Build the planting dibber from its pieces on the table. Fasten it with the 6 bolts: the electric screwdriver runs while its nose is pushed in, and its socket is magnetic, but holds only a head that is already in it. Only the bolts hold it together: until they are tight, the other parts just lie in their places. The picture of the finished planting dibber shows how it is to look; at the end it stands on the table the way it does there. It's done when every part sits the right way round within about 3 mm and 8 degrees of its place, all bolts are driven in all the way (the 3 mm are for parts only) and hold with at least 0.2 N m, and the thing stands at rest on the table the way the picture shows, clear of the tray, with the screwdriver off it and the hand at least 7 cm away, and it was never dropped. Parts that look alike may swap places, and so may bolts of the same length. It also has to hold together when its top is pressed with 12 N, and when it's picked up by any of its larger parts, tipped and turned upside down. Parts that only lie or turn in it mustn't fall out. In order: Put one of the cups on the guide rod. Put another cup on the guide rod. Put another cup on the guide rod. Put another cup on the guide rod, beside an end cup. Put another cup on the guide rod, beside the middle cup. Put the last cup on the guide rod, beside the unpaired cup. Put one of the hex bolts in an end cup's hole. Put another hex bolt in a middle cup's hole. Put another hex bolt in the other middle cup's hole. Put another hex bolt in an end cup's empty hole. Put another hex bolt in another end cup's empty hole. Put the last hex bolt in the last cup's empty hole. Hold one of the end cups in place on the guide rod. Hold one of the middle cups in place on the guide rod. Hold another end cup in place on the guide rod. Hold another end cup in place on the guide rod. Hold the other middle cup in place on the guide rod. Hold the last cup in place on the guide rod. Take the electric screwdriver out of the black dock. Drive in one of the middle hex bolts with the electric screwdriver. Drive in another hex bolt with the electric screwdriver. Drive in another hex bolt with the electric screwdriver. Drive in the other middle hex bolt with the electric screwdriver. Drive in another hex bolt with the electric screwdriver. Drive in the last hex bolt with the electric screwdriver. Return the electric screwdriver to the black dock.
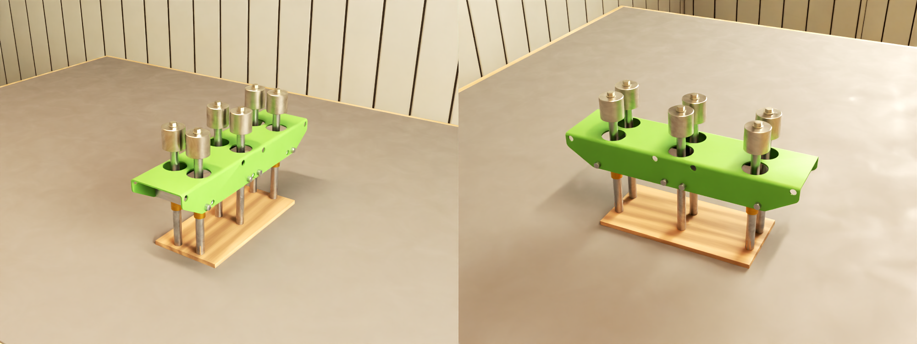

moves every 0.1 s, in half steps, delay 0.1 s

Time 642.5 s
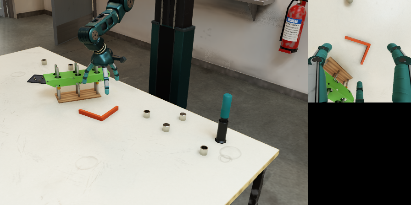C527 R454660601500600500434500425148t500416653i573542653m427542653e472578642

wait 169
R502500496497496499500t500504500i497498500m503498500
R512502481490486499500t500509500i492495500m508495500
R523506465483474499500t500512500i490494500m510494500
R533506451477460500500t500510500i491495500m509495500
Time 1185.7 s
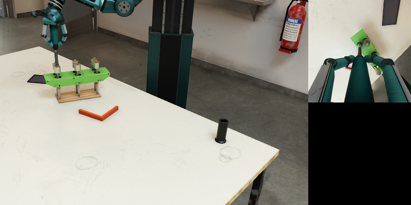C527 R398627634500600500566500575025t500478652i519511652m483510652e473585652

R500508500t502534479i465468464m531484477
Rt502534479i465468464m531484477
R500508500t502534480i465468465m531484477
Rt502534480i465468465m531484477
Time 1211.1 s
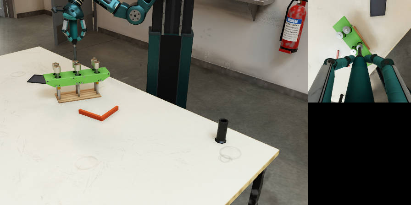C527 R416626652500600500566500575025t500478652i519511652m483510652e487596661

R500498497t502534479i465467465m532486477
R501498499t502534479i465467465m532486477
Rt502534479i465467465m532486477
R501500501t502534479i465467465m532486477
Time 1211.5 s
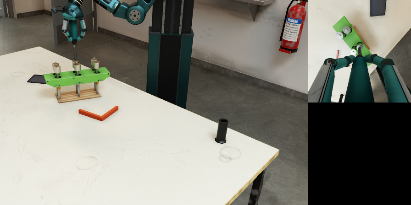C527 R416626652500600500566500575025t500478652i519511652m483510652e487596660

Rt502534479i465467465m532486477
Rt502534479i465467465m532486477
Rt502534479i465467465m532486477
Rt502534479i465467465m532486477
Rt502534479i465467465m532486477
Rt502534479i465467465m532486477
R500504500t502534479i465467465m532486477
R500506500t502534479i465467465m532486477
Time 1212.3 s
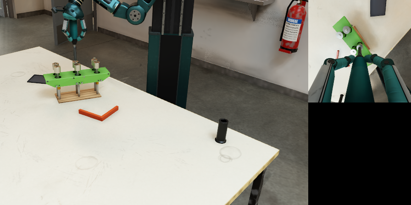C527 R416626652500600500566501575025t500478652i519511652m483510652e487596661

R501508499t502534479i465467465m532486477
R500510500t502534479i465467464m532486477
Rt502534479i465467465m532486477
R500508500t502534479i465467465m532486477
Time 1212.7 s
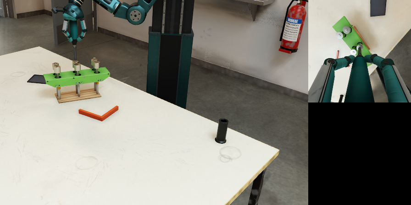C527 R416626652499600500566501575025t500478652i519511652m483510652e487596660

Rt502534479i465467465m532486477
Rt502534479i465467464m532486477
R501502501t502534479i465467464m532486477
R503498500t502534479i465467465m532486477
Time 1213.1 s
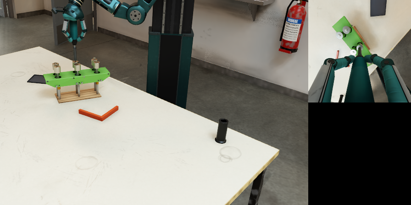C527 R416626652500600500566501575025t500478652i519511652m483510652e487596660

R501498499t502534479i465467464m532486477
Rt502534479i465467464m532486477
Rt502534479i465467465m532486477
Rt502534479i465467465m532486477
